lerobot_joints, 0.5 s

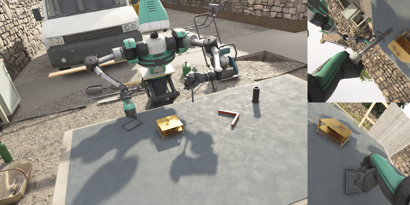R joints 98 83 -117 120 22 -35 78, 510 -313 798, 21 5 -98, 98 -1 21, 3, tips 17 34 106, 18 60 107, 6 43 74, -10 40 66, -21 39 59. L joints 102 27 -114 55 17 71 -19, 636 2 1003, 50 -87 -3, 87 49 7, 0, tips 35 -65 102, 20 -38 68, 5 -37 68, -9 -32 64, -22 -31 61. Torso joints 207. Base. Camera 1747 -413 1563, -86 17 -47, 26 96 -14
{"right_j1.pos": 98.1, "right_j2.pos": 82.6, "right_j3.pos": -116.6, "right_j4.pos": 119.6, "right_j5.pos": 22.2, "right_j6.pos": -35.3, "right_j7.pos": 77.6, "right_grip.pos": 3, "right_thumb_x.pos": 17.4, "right_thumb_y.pos": 34.1, "right_thumb_z.pos": 106.2, "right_index_x.pos": 18.2, "right_index_y.pos": 60.2, "right_index_z.pos": 107.4, "right_middle_x.pos": 6.2, "right_middle_y.pos": 43.3, "right_middle_z.pos": 73.8, "right_ring_x.pos": -9.9, "right_ring_y.pos": 39.9, "right_ring_z.pos": 65.8, "right_little_x.pos": -21.5, "right_little_y.pos": 39.0, "right_little_z.pos": 59.4, "left_j1.pos": 101.9, "left_j2.pos": 27.3, "left_j3.pos": -113.5, "left_j4.pos": 55.4, "left_j5.pos": 16.5, "left_j6.pos": 71.4, "left_j7.pos": -19.2, "left_grip.pos": 0, "left_thumb_x.pos": 35.2, "left_thumb_y.pos": -65.3, "left_thumb_z.pos": 102.0, "left_index_x.pos": 20.2, "left_index_y.pos": -37.9, "left_index_z.pos": 68.3, "left_middle_x.pos": 5.3, "left_middle_y.pos": -36.5, "left_middle_z.pos": 68.2, "left_ring_x.pos": -9.4, "left_ring_y.pos": -31.9, "left_ring_z.pos": 63.6, "left_little_x.pos": -21.6, "left_little_y.pos": -31.2, "left_little_z.pos": 60.6, "t1.pos": 207.4, "forward.pos": 0.0, "left.pos": 0.0, "turn_left.pos": 0.0}

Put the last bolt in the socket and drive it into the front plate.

{"right_j1.pos": 105.2, "right_j2.pos": 81.6, "right_j3.pos": -122.3, "right_j4.pos": 108.7, "right_j5.pos": 73.4, "right_j6.pos": -18.7, "right_j7.pos": 20.6, "right_grip.pos": 4, "right_thumb_x.pos": 17.2, "right_thumb_y.pos": 34.3, "right_thumb_z.pos": 105.8, "right_index_x.pos": 18.1, "right_index_y.pos": 60.5, "right_index_z.pos": 107.5, "right_middle_x.pos": 6.1, "right_middle_y.pos": 43.3, "right_middle_z.pos": 73.7, "right_ring_x.pos": -9.9, "right_ring_y.pos": 40.1, "right_ring_z.pos": 66.0, "right_little_x.pos": -21.1, "right_little_y.pos": 39.1, "right_little_z.pos": 59.2, "left_j1.pos": 102.1, "left_j2.pos": 27.4, "left_j3.pos": -113.7, "left_j4.pos": 55.6, "left_j5.pos": 16.4, "left_j6.pos": 71.3, "left_j7.pos": -18.9, "left_grip.pos": 0, "left_thumb_x.pos": 33.3, "left_thumb_y.pos": -70.3, "left_thumb_z.pos": 99.8, "left_index_x.pos": 21.8, "left_index_y.pos": -43.9, "left_index_z.pos": 56.4, "left_middle_x.pos": 4.9, "left_middle_y.pos": -42.6, "left_middle_z.pos": 57.2, "left_ring_x.pos": -10.6, "left_ring_y.pos": -41.0, "left_ring_z.pos": 54.7, "left_little_x.pos": -22.6, "left_little_y.pos": -41.2, "left_little_z.pos": 47.6, "t1.pos": 207.5, "forward.pos": 0.0, "left.pos": 0.0, "turn_left.pos": 0.0}
